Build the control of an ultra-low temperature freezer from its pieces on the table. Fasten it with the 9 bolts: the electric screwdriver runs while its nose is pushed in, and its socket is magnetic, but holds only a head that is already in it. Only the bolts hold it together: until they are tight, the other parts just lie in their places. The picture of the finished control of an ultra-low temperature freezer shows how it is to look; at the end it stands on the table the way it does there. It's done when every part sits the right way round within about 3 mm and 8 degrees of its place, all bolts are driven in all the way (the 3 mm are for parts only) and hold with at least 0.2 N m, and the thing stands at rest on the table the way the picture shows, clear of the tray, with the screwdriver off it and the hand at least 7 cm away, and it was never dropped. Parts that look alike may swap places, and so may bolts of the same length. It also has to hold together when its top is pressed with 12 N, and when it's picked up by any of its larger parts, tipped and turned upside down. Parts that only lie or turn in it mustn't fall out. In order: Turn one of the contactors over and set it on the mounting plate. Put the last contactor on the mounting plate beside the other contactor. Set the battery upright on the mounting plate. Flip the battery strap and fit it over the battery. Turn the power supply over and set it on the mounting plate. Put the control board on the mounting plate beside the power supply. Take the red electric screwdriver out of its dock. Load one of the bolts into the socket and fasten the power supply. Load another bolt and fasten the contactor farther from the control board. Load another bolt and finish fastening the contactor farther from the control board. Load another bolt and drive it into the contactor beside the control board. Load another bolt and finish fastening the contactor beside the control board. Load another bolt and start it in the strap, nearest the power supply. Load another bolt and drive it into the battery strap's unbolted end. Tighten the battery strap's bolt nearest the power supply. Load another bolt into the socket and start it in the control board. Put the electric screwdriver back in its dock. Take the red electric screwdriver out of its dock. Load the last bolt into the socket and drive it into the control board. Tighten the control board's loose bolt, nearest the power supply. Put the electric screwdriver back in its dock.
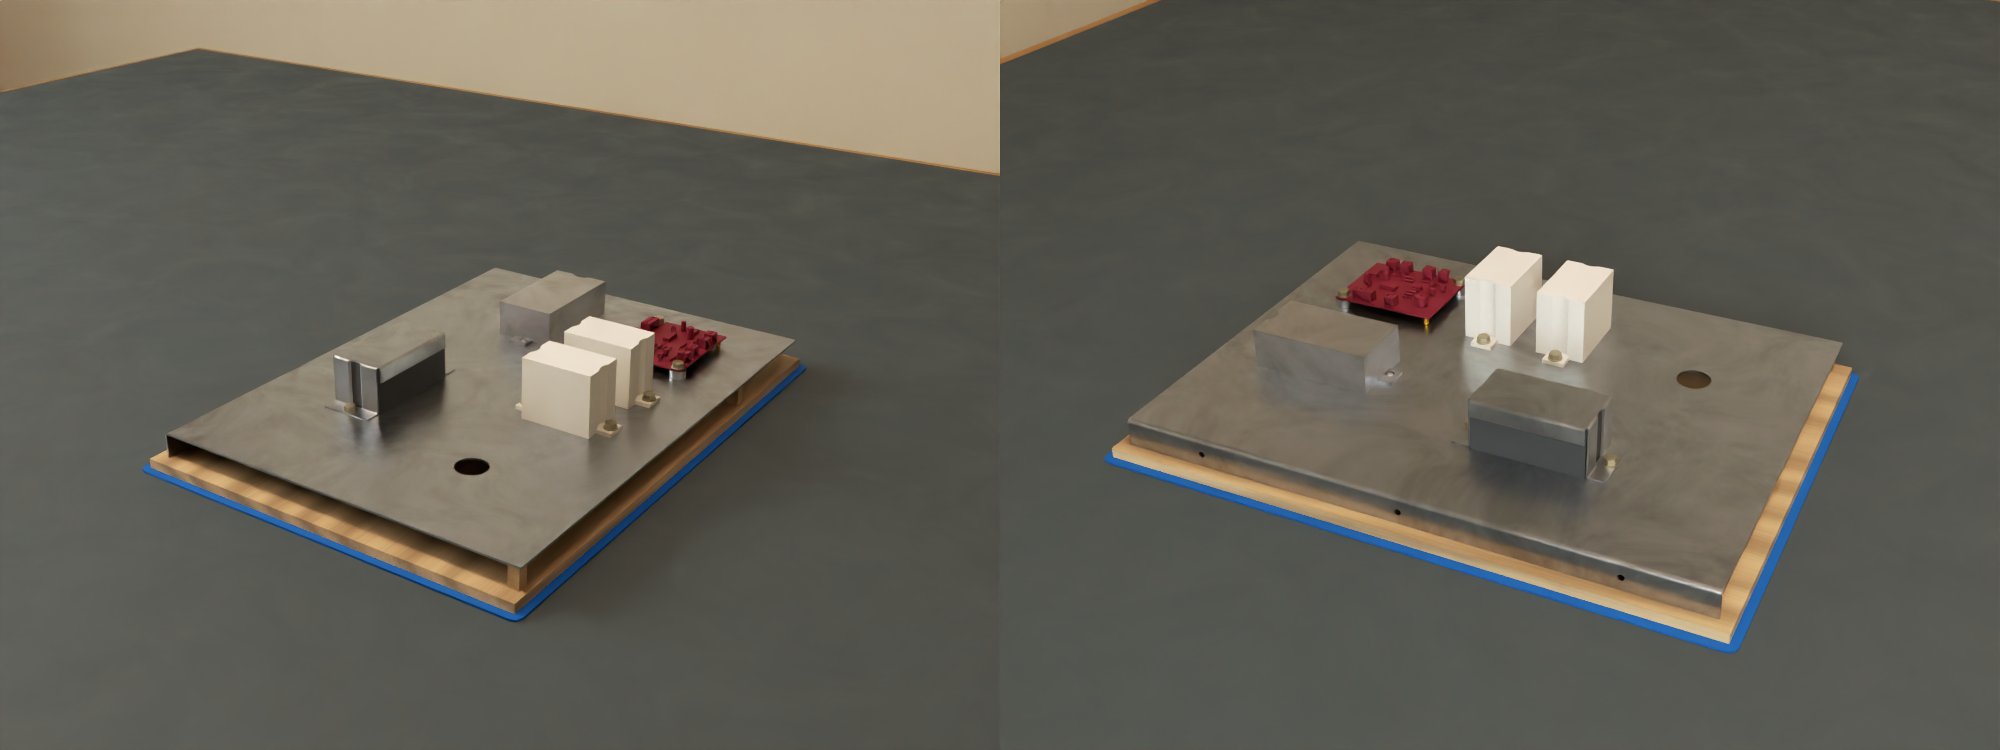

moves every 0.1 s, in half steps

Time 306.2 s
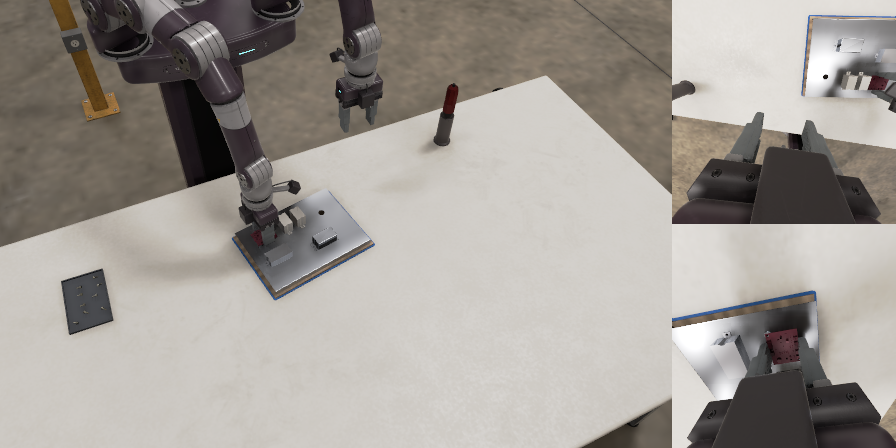C553 R462794465501600501444500583044e439673485 L518741508500600500409500459056e498623536

R498500500500500500500
hold
R498494502
R498486502
R498480500
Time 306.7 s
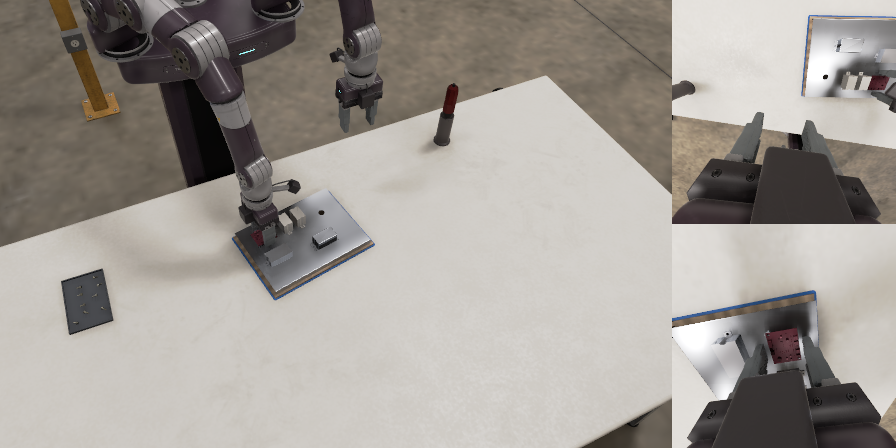C553 R462793465501600500444500583052e439672485 L518741508500600500409500459056e498623536

R498478500
R498482500
hold
hold
hold
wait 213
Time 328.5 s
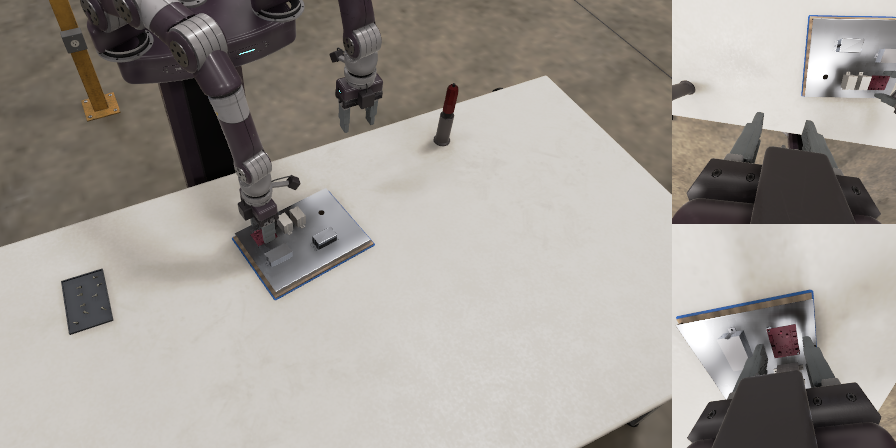C553 R462790465501600501444500583052e439669485 L518741508500600500409500459056e498623536

R498486500 L498486502
R498466502500500500503 L498468502
R484444499500490500500 L511454512500496500500
R462428496500474500491 L530446526500486500503
R441426490500458500500 L550456542500476500500
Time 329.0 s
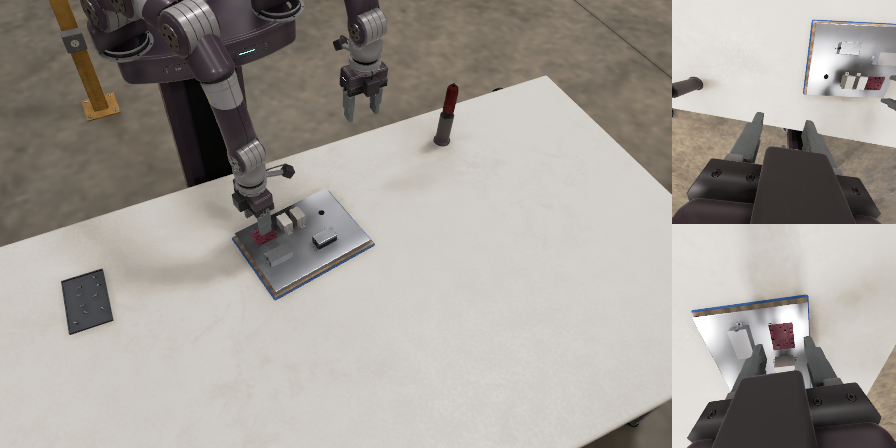C553 R458779464501600500437501578050e436658486 L521733510500600500411500455059e497618542

R422434488500446500492 L568474557502470500495
R411440485500438502500 L579486563502466500500
R408440483500436502496 L581492562502464500500
R407440485500436502500 L581494564502464498500
R407440487498436502496 L582496566502464498500
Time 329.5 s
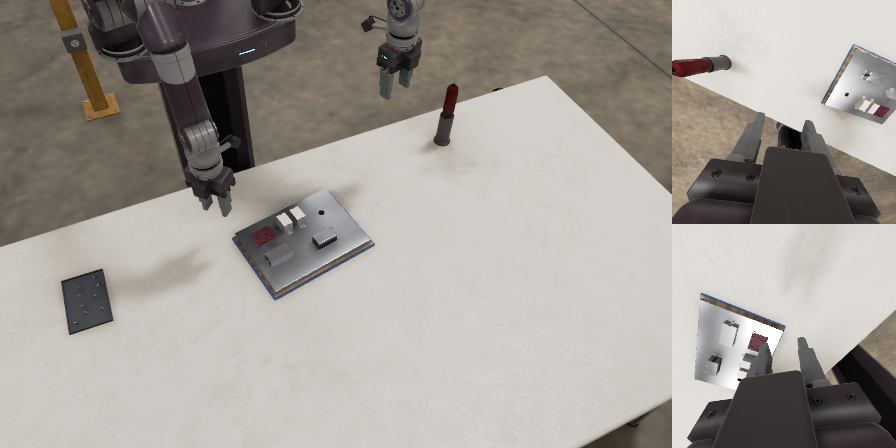C553 R436762461502600500406501533038e419640484 L542729526499600500429500430054e506617551

R407440485498436502500 L580500567502464498500
R407440485501436504497 L578504565502464498500
R411442485501438504500 L577508563502464498500
R415444484500442502500 L577512563502466498503
R428454487500450502500 L577526561502466498500
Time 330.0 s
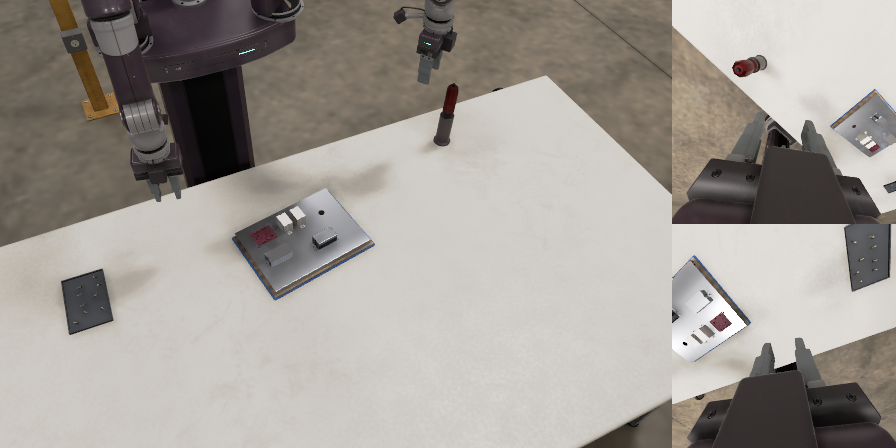C553 R412746457501600500403501476031e401627487 L564730542499600500456500410057e519623559

R445466493500462502500 L572544560502468500495
R469478497500478502500 L564556552502472498500
R487490499500492502503 L554560543502476498500
R496498499500498502500 L542554534502482498500
R496500499500500502496 L530542524500486498500
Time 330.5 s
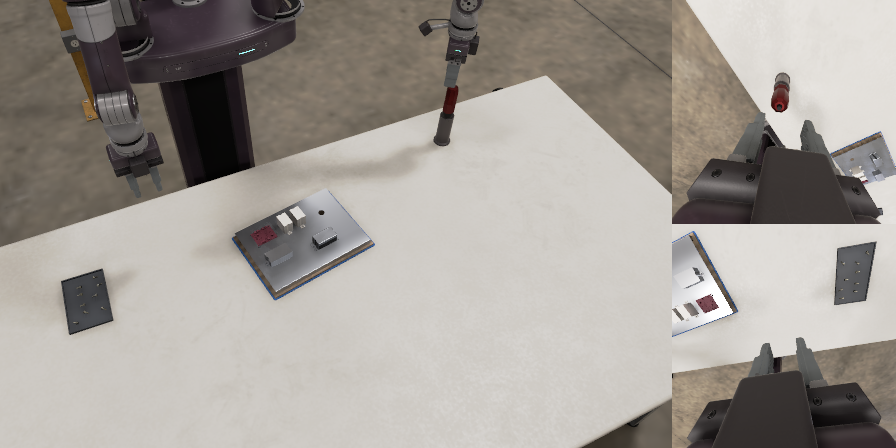C553 R405741456500600501409501458034e396623489 L580744555499600501479501402052e533637564

L516524515500492498500
L504508507
hold
L498498500
hold
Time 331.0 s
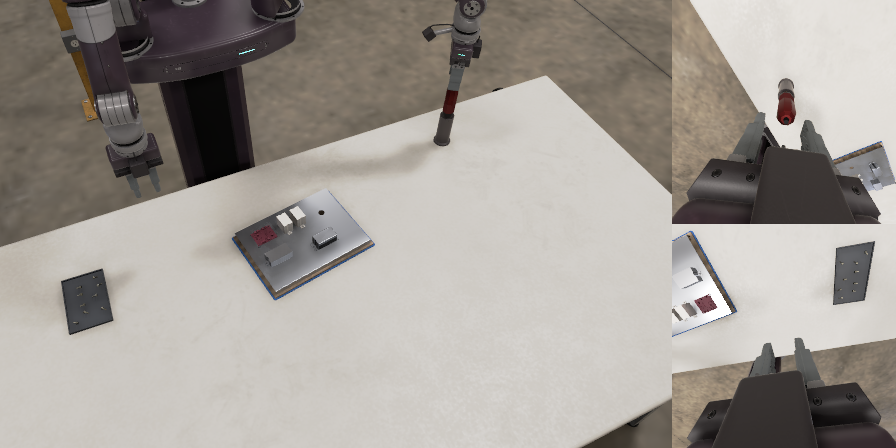C553 R405741456500600501409500458030e396623489 L583748556499600501482501402052e535641565

hold
R498498502
hold
hold
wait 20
L498506500500498498500
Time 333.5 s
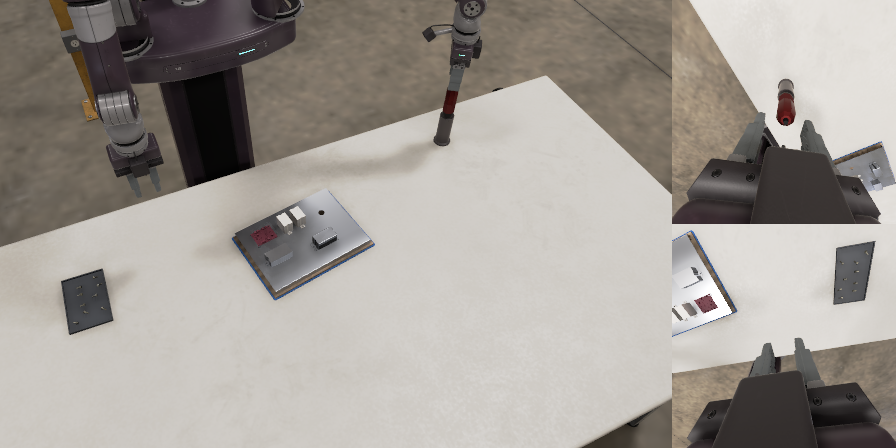C553 R405741456500600501409500458030e396623489 L583748556500600501482501402052e535641565

L497524497500496498500
L497542495500496498500
L500558498
L498564500500500500503
L496562501
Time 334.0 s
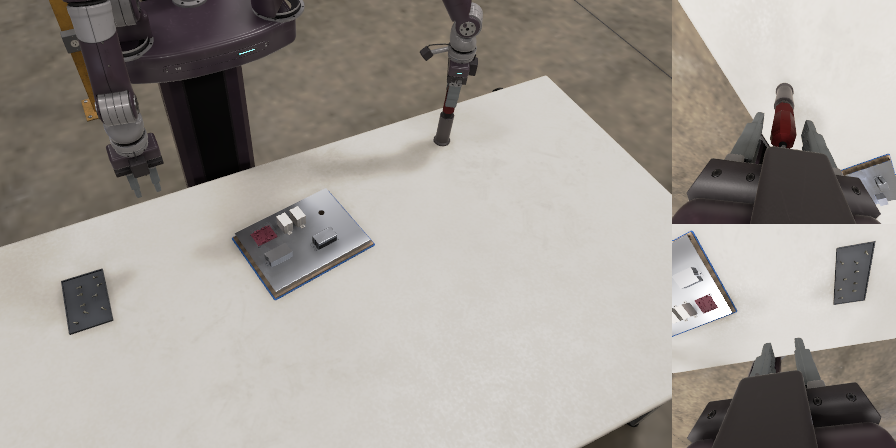C553 R405741456500600501409500458030e396623489 L583762555500600501484501401055e539649564

L496550501498500498487
L498536500
L498520500
L496508501
hold
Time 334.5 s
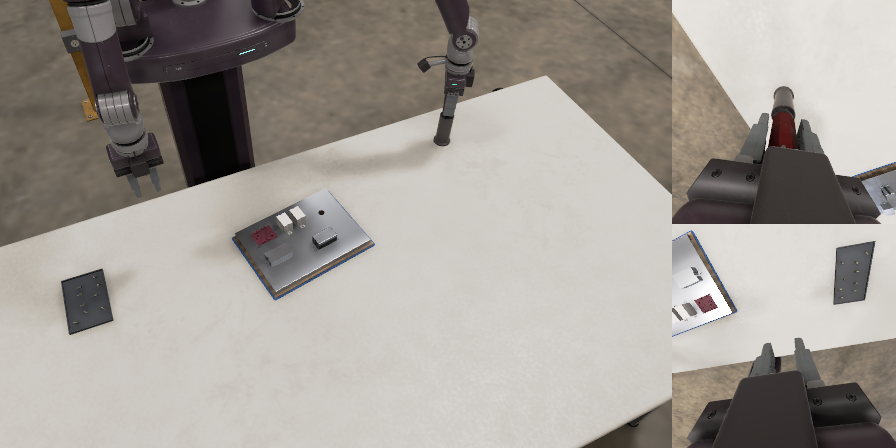C553 R405741456500600501409500458030e396623489 L583770555500600500484500401042e542656564

hold
hold
L498496500500500500460
L498496500500500500460
L498498500500500500470
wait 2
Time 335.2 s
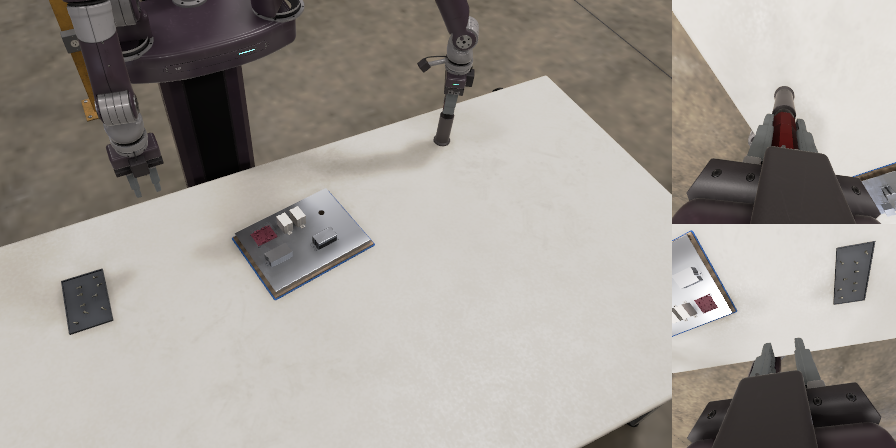C553 R405741456500600501409500458030e396623489 L583769556500600500484500401030e542656563

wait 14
L498488498
L498474498
L498454500
L497436503
L498424502
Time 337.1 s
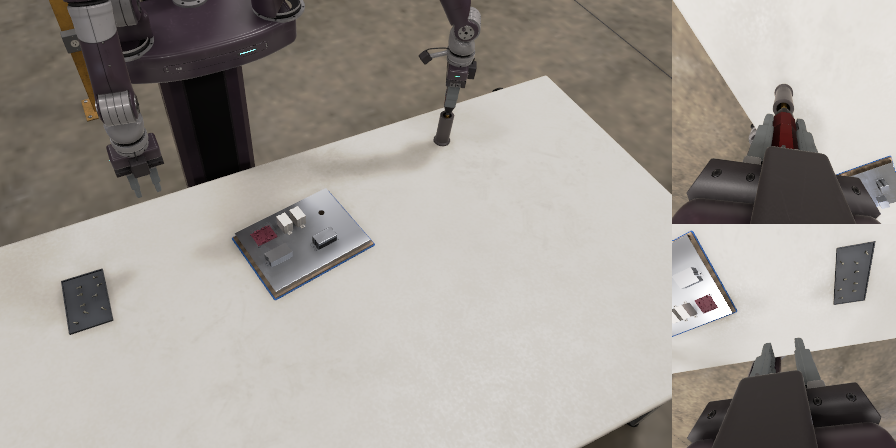C553 R405741456500600501409500458030e396623489 L583761555500600500484500401030e539650564

L498418502
L500414502
L498416500
L498430500
L498448500
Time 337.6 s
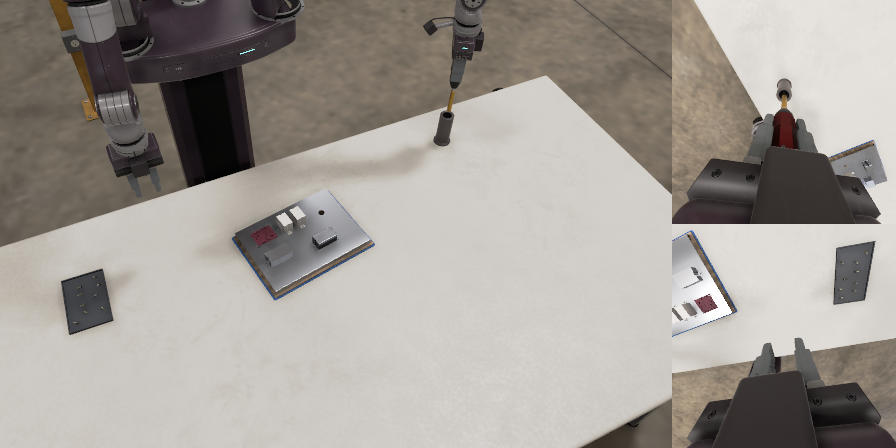C553 R405741456500600501409500458030e396623489 L583741556500600500484500401030e533636565

L498468502
hold
hold
L498496500
hold
hold
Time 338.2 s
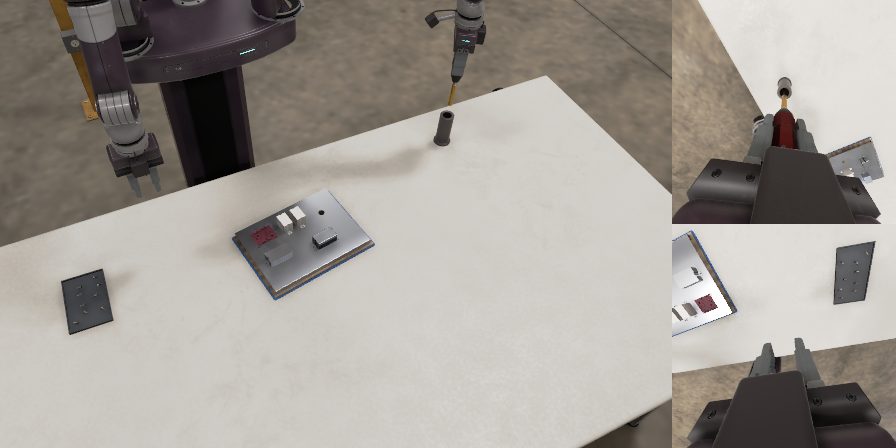C553 R405741456500600501409500458030e396623489 L583737556500600500484500401030e531634565

hold
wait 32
R493502497500502500503 L491496498
R483514489502514502500 L473498487498504502500
R469526478507528503492 L450500476499510504500
R452540465511544506500 L429502466497514505500
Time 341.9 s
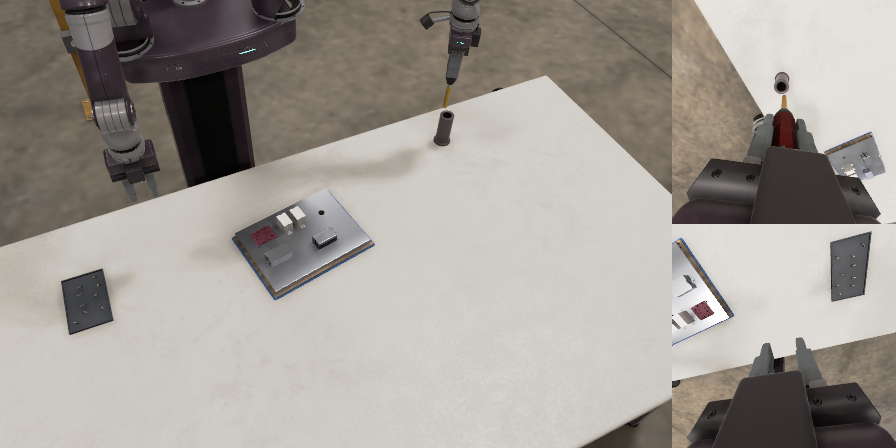C553 R402744453499600503405500468027e395626485 L578738553499600499481499402030e529632564

R441552455510556506495 L415502459495518507500
R438560450499562506500 L404504455494520510500
R435562446489564506497 L400506454494520510500
R435562445483564506500 L400506454494520510500
R435560445482564504496 L400506452494520510500
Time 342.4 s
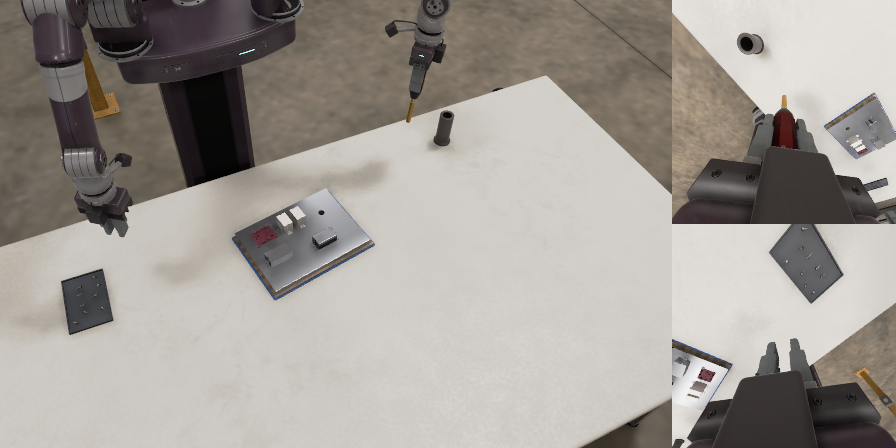C553 R385760440497600504403496524019e386642471 L553740541492600496464493407030e520626558

R435560445486564503500 L400508452492522510500
R433560445491564504497 L400508452492522510500e477490468
R435560445491566504500 L400508452492520510500
R437560444491564504497 L402506452490520510500
R437560446493564504500 L400506454490520508500
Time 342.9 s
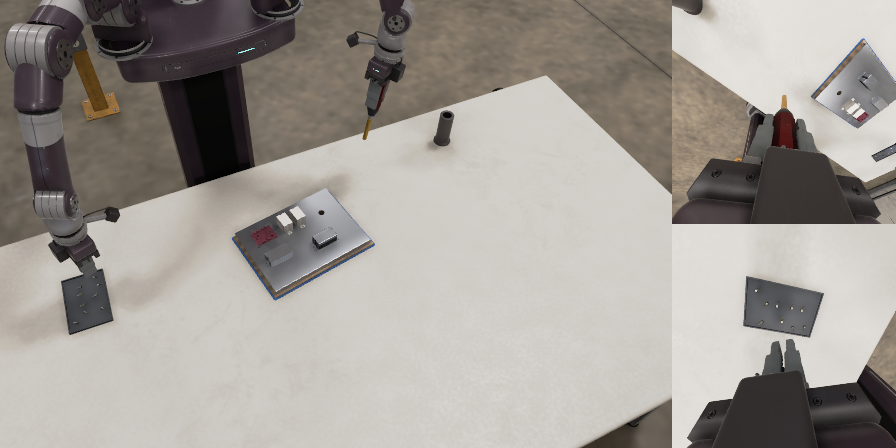C553 R368777425494600499435497576008e375661463 L526743528483598492448484416030e512624549

R440558452492558502500 L400504452490520508500
R456556465492542502500 L398506453490520510500
R473552479494526501500 L400508452490520508500
R490544490 L404506453490520508500
R497534497 L404504453488522509500
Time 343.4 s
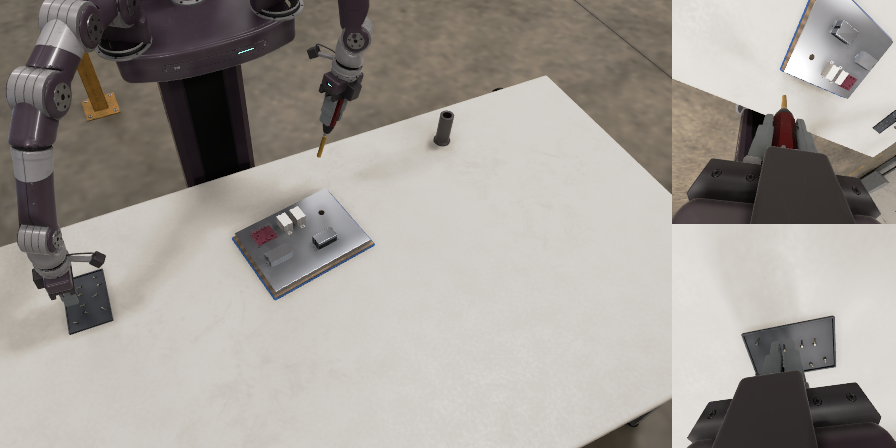C553 R357793417493600498464499593008e369680461 L499746515475596489434475429030e500625540

R500516500 L404504453488520509500
L402504454488520509500
L402504454488520509500
L402502454486520509500
L404502451486518509500e449518474
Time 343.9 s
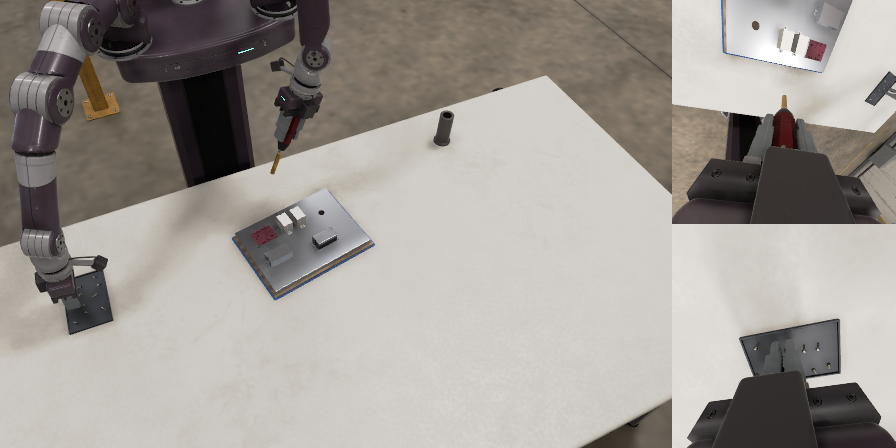C553 R357795417493600497463500593008e369683461 L473748503466593485424464446030e485629534

L406504453487518507500
L413504455487518507500
L422502462487516507500
L438500470489512506500
L455500479493508506500
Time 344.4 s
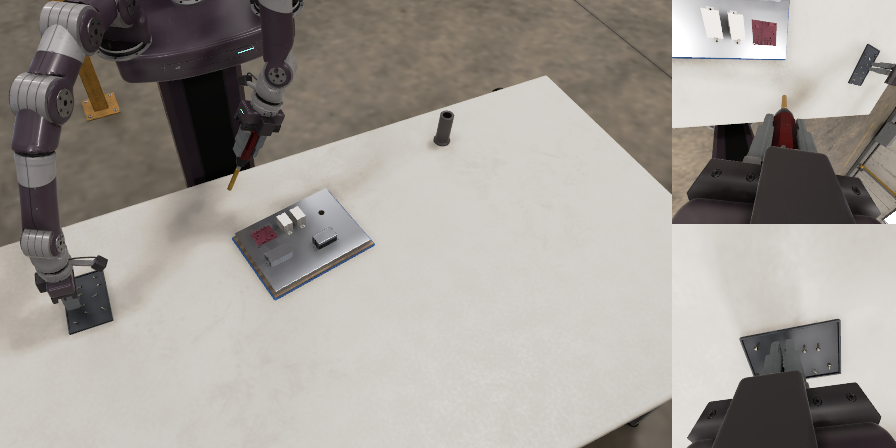C553 R357795417493600497463500593008e370683461 L450750492459590482419455461030e473634529

L477498491497504503500
L493496497
hold
hold
hold
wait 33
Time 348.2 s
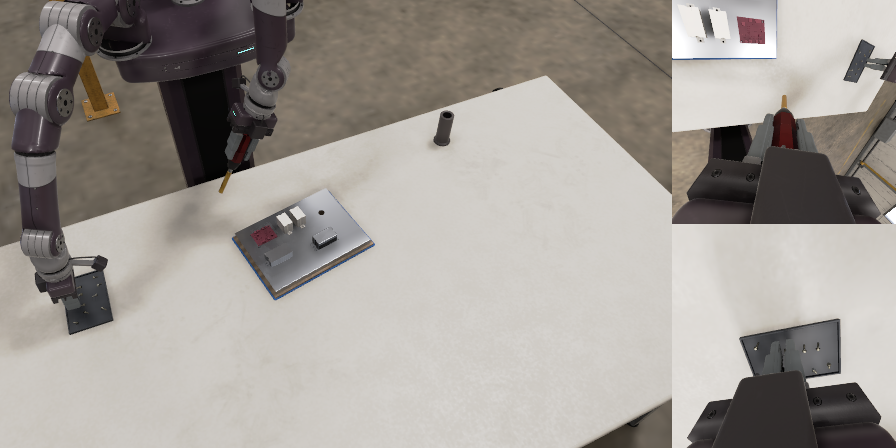C553 R357795417493600497463500593008e370683461 L447750490458589481419454463030e471635528

R502504502498502502500
R502510502498504502500
R502514502
R502512502
R502508502
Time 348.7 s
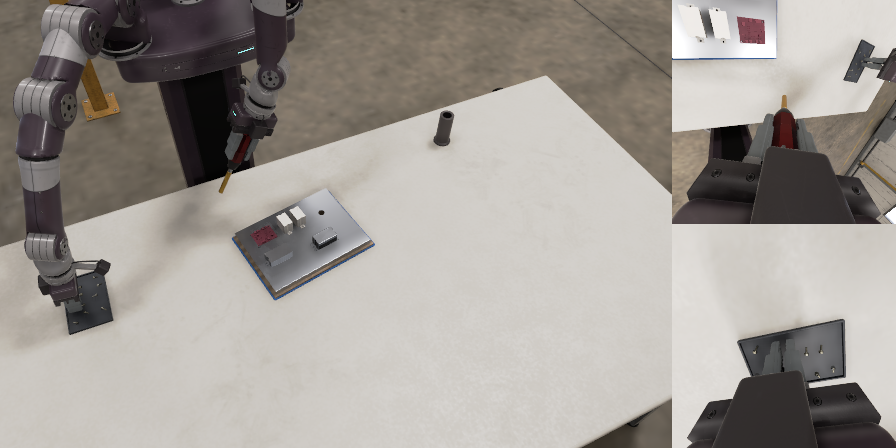C553 R358798416492600497465500594008e370686461 L447750490458589481419454463030e471635528

R500504502
R500500502
hold
R500500502500500500503
R500500502500500500503
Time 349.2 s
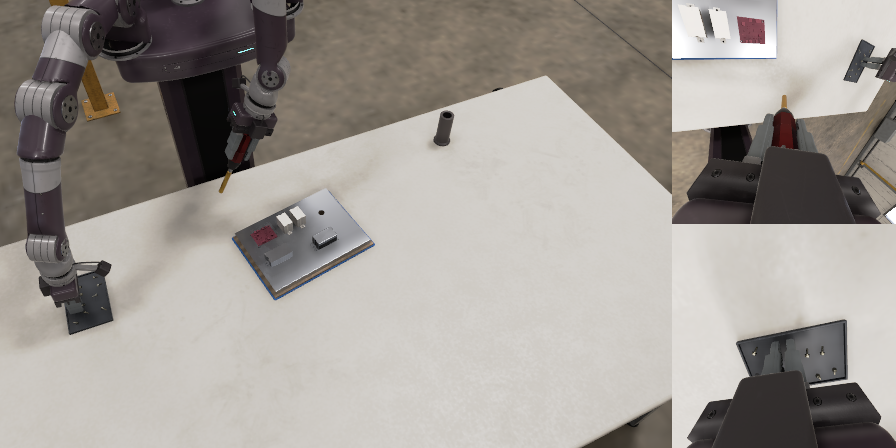C553 R358799416492600497465500594010e370687461 L447750490458589481419454463030e471635528

R500500502500500500497
hold
hold
hold
R501500504500500500495
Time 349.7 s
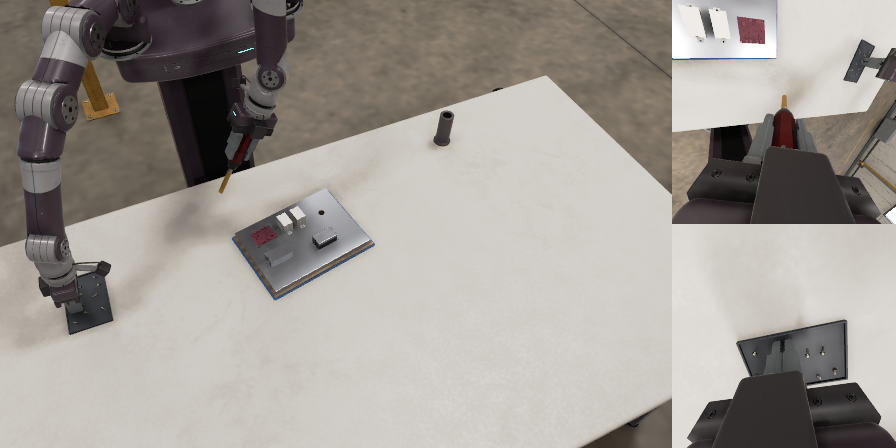C553 R358799416492600497465500594005e370687461 L447750490458589481419454463030e471635528

hold
hold
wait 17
R501496504
R501484504
R503466503
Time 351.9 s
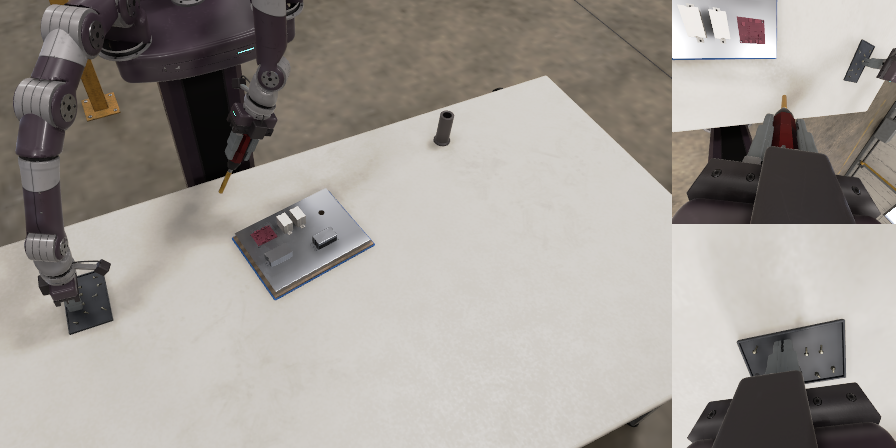C553 R358797416492600497465500594002e370686461 L447750490458589482419454463030e471635528

R506444507
R516438517503500495500
R544458544507500486500
R567480565510498479500 L500498502498500500500
R578494575513498475500
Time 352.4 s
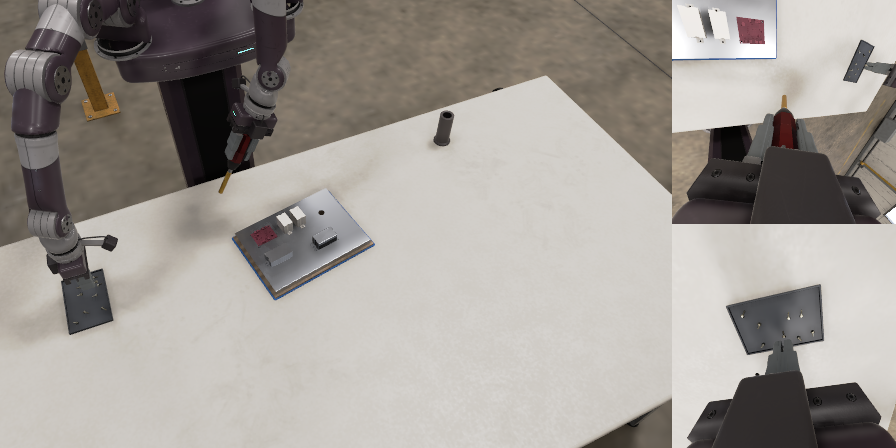C553 R369787426502600501464500593002e372671462 L447750490458589481419454464030e471635528

R579498579513498473500
R580500579513496473500
R580500577513496475500
R580500577513498475500
R580498579513498473500
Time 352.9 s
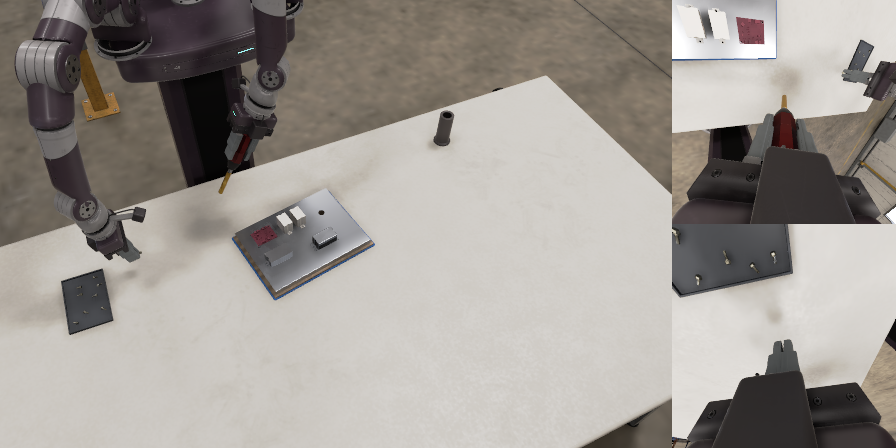C553 R390787446524596512462498592002e377667464 L447750490458589481419454464030e471635528

R580496579511498473500
R580494577511498473500
R580496577511498473500
R580498577513498473500
R579496579517498474500
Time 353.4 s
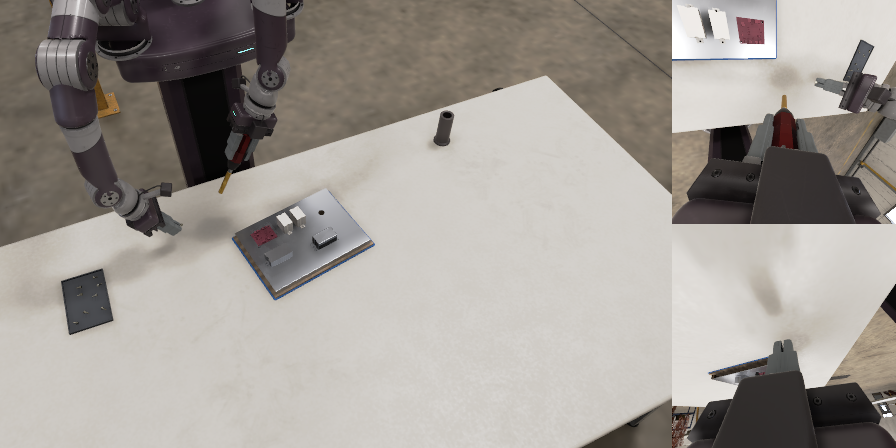C553 R412787466545586522460497591002e384669467 L447750490458589481419454464030e471635528

R579496579517500474500
R575496572511500473500
R567496563505500476500
R549496549502500481500 L501496504
R531496532501500487500
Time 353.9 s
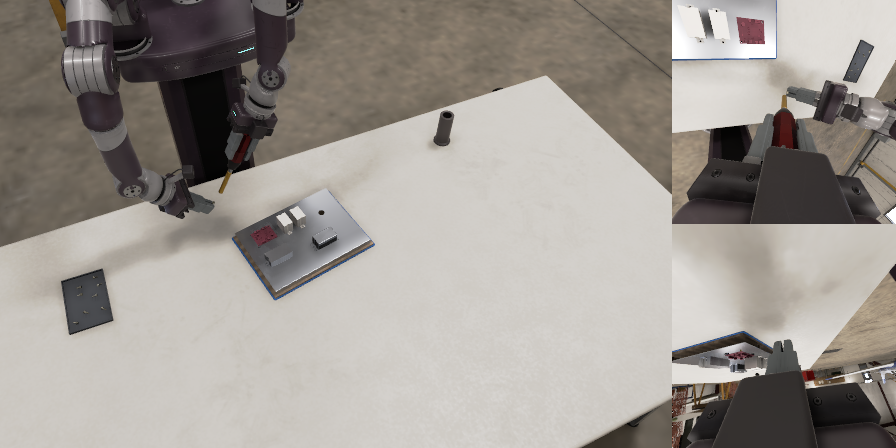C553 R429786481560574528459499591002e392674471 L447750490458589481419454464030e471635528

R516498515
hold
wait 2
R501498504
hold
hold
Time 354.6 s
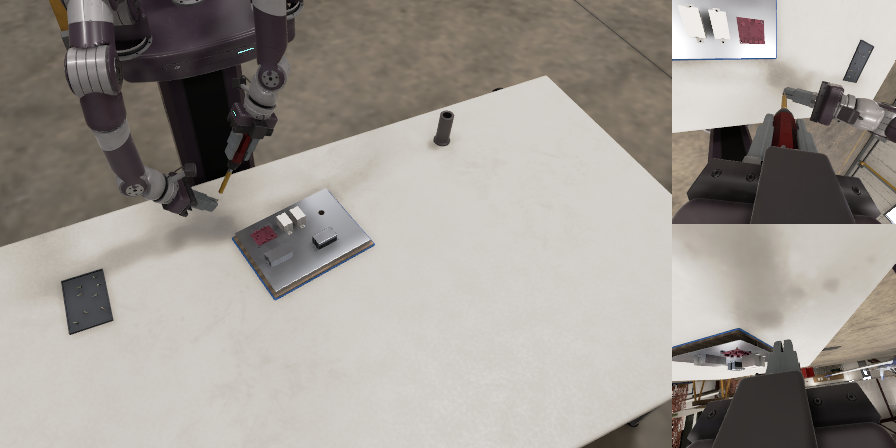C553 R430786482562573529459499591002e393675471 L447750490458589481419454464030e471635528

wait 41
R503492503
R507480505500498498500
R511472504
R513472505
R510478506
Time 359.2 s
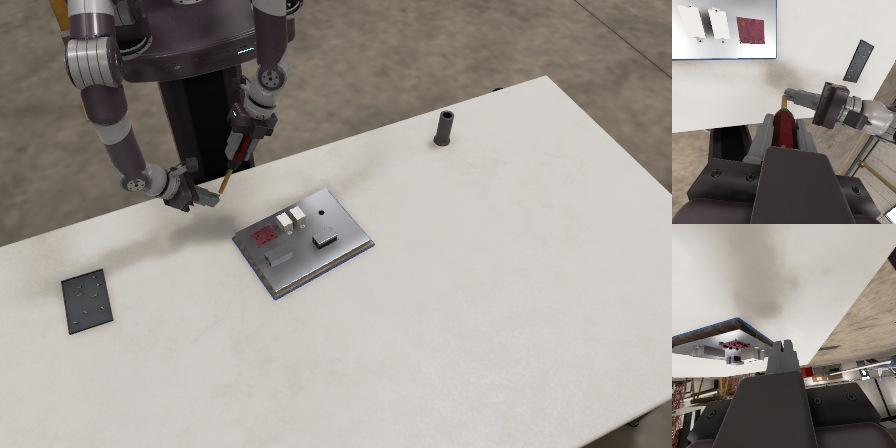C553 R432782483562573529458500591002e394670472 L447750490458589481419454464030e471635528

R505484503
R505492503
R505496503
R503498503
R499498504
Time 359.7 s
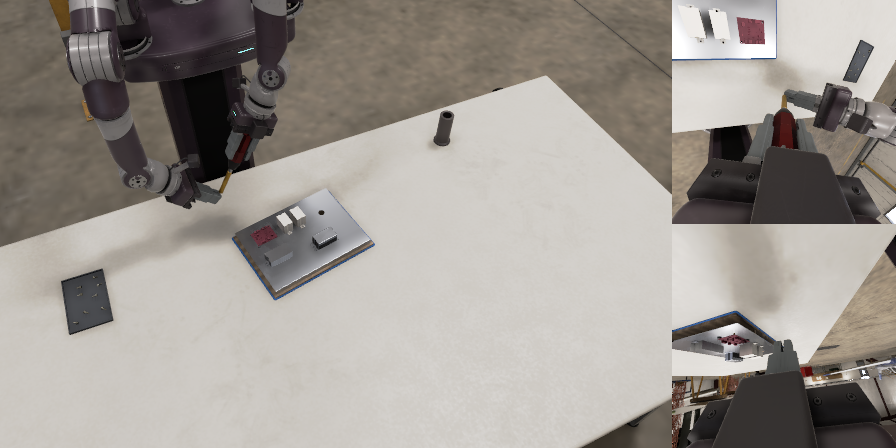C553 R433780483562573529458500591002e395669473 L447750490458589481419454463030e471635528

R497498503
R496496501
R498496498
R500496498
R502498498 L503498503
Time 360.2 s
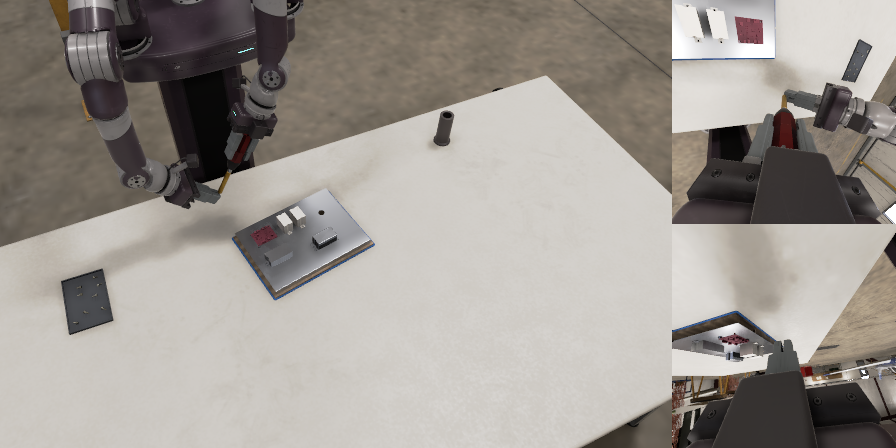C553 R432779483562573529458500591002e395668472 L447750490457588481420453464030e471635528

R504500499
hold
R500498502
R499498504
R501498506
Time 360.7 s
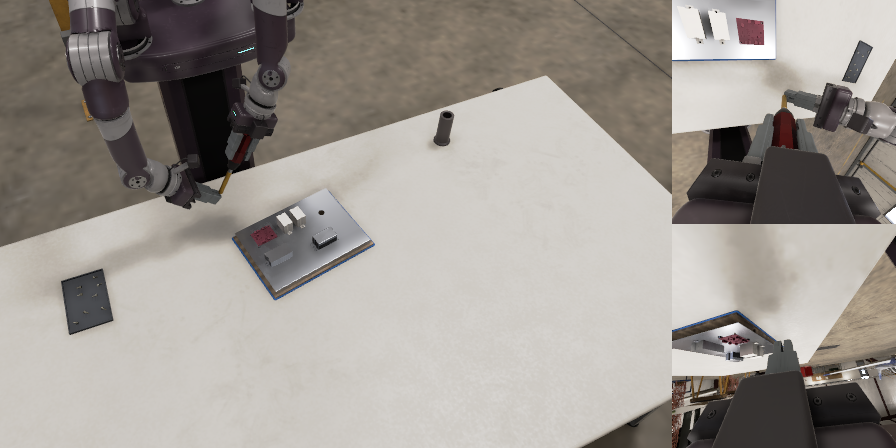C553 R433780483562573529458500591002e395669473 L447750490458588481419453464030e471635528

R503498503
R503498503
hold
hold
hold
hold
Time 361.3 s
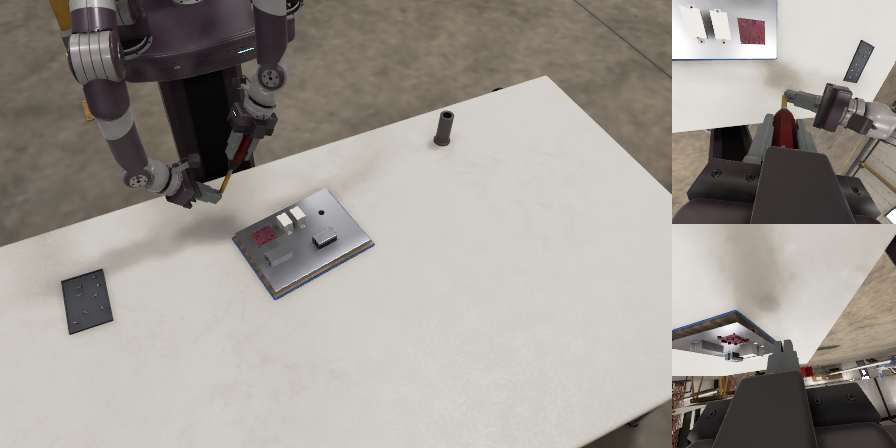C553 R433780483562573529458500591002e396669473 L448750490458589481419454463030e471635528

hold
hold
hold
hold
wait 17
R500500502500500500514
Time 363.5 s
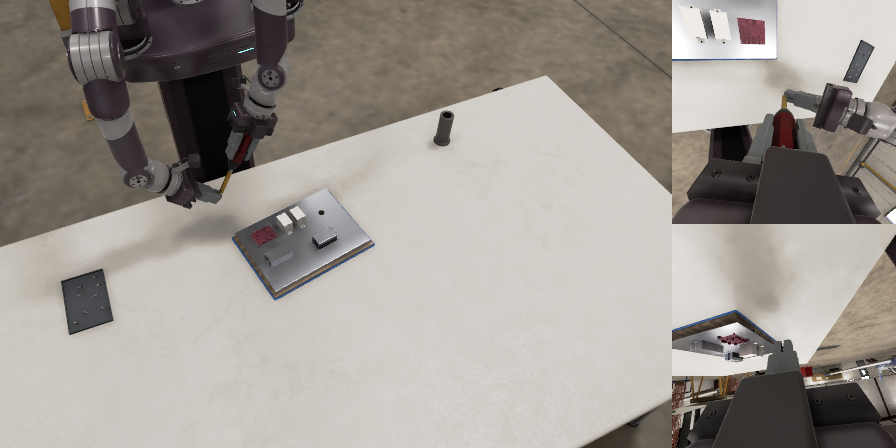C553 R433780483562573529458500591004e396669473 L448750490458589481419454463030e471635528

hold
hold
hold
hold
hold
hold
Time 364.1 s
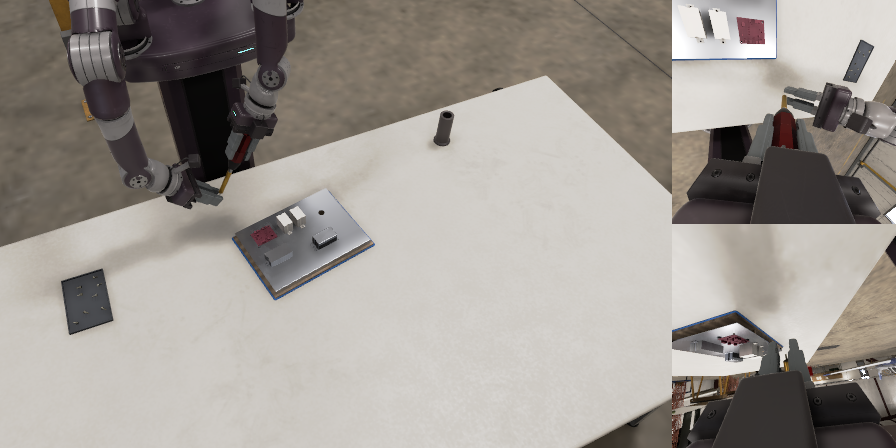C553 R433780483562573529458499591016e396669473 L447750490458589481419454464030e471635528

R496506499
R487514497
R471510488502500502500
R452500478503502503503 L500498500
R434498461501504512500 L507498484501504494500
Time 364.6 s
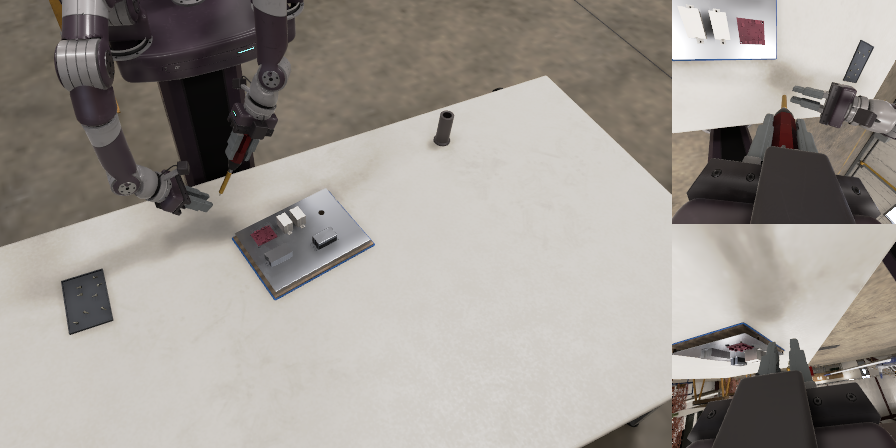C553 R425782479561574530459497591019e390671470 L448751490458589481419454464030e471635528

R419504448495504524496 L515496466501510487500
R413508437490506529500 L522496448501514484500
R412508433488508531497 L525498437502518479500
R412506435488508531500 L527498435501520477500
R410504436490508531500 L526498433501520477500
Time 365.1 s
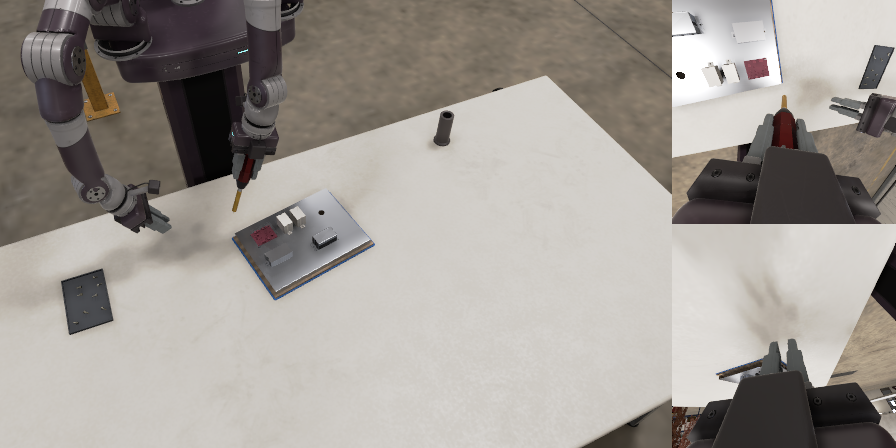C553 R401784462542589520466495594013e379666468 L454751474473596489407471477030e470635517

R409504438490508531500 L524498433502518479500
R409506438491508533500 L524500433504518479500
R411504437489508533500 L524500433504520479500
R411502437488508531497 L526502431504520479500
R411502437488510531500 L526502431506520480500
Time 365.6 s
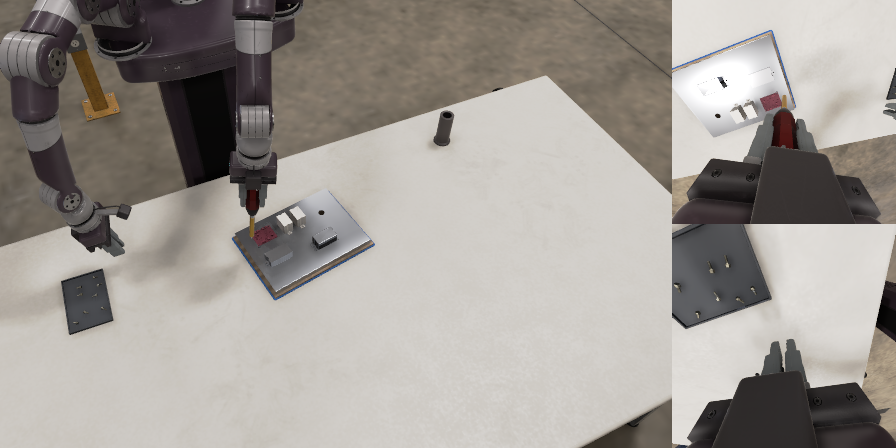C553 R376785445517598510475495597009e371664465 L460752454491600497401491494030e468644507

R411502437488510531500 L525504435506520480500
R411502437488508529500 L520518451505516485500
R413502439488508529500 L514534468502510489500
R430512452489508525500 L507542486501506496500
R450524466489506517503 L504538499
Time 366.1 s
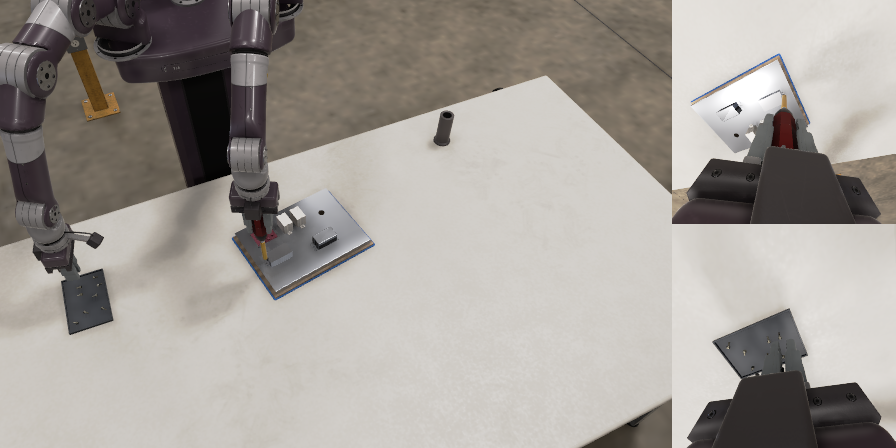C553 R355789431495600500483499599009e366668463 L464760444501600502400501504030e466661500

R474532483494502510503 L503522505
R493534495497500505496 L501504504498500500500
R500522502
R500506502 L499496504
hold
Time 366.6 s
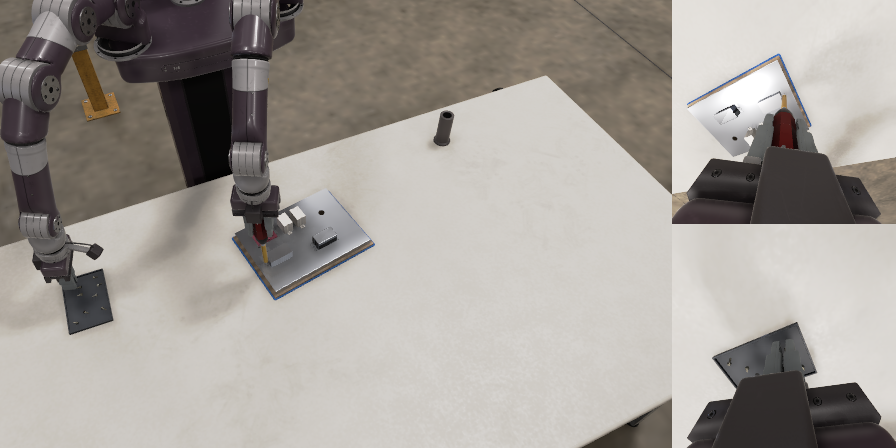C553 R352795429492600499483500599007e365676463 L464762444501600501400501504030e466663499

hold
hold
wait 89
R500504502 L501498504
R502512502 L501502506
R502516502 L501502506
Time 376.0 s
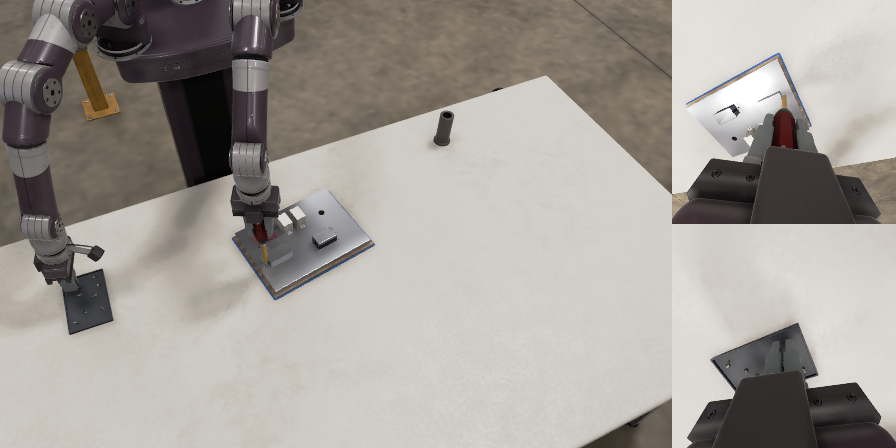C553 R353797429492600499483500599007e365677463 L464763445501600501400501504030e466663499

R500514502 L503502503
R500508502 L501500504
R501506504
L499500504
R500500502500500500503 L498500502
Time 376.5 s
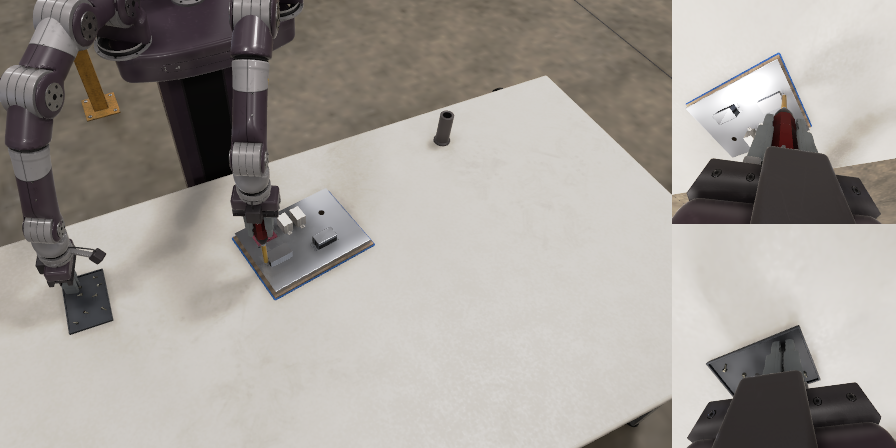C553 R353799429492600498483500599007e365680463 L464763445502600501400502504030e466663499

R500500502500500502503 L500500500
R500500502500500502503 L502500500
R501500504500500500500 L504500501
R501500504500500500491 L505500503
L503500505
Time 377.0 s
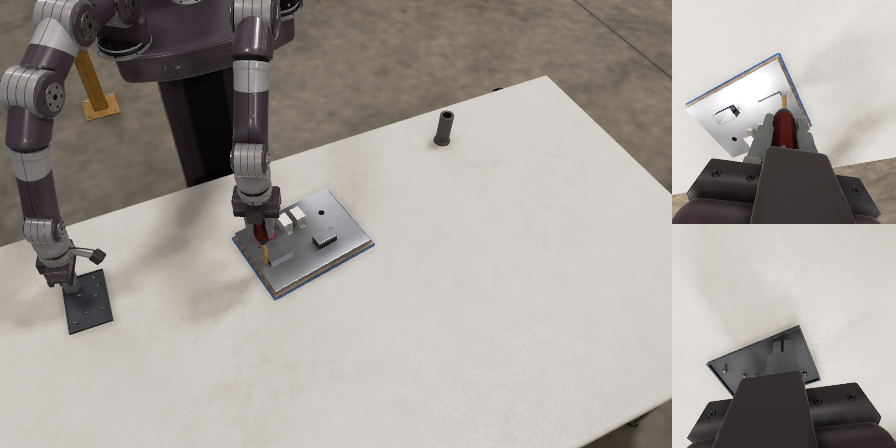C553 R353799429491600499484500599002e366680462 L464763445501600501400501504030e467664499

L501500506
L501500506500500498500
L498502502
hold
hold
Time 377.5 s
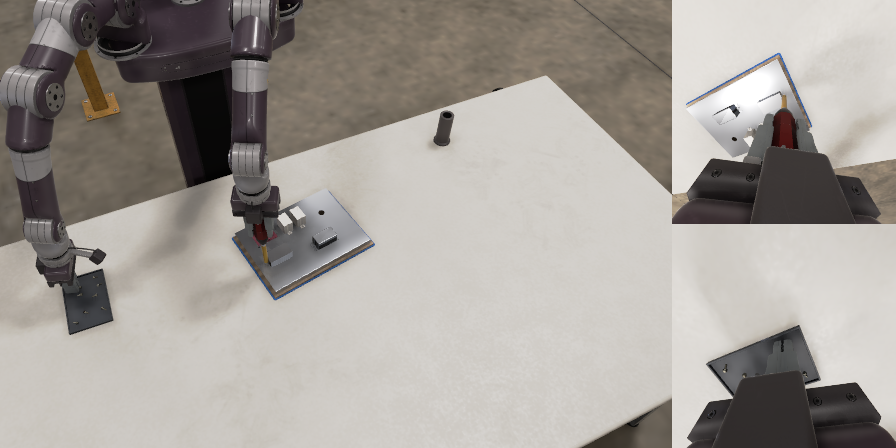C553 R353799429491600499484500599002e366680462 L464763445502600501400502504030e466663499

L503502503
hold
hold
hold
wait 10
L500500502
